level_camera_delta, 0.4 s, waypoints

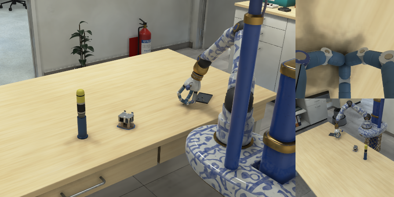R 219 874 1779, -34 94 -3, -53 -17 83, 0, tips 0 -8 132, 7 4 132, -7 4 132. Base. Camera 884, 1 43 90, 100 -3 0

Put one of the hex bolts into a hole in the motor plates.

R500496500t500501500i499499499m501500499 B500500500
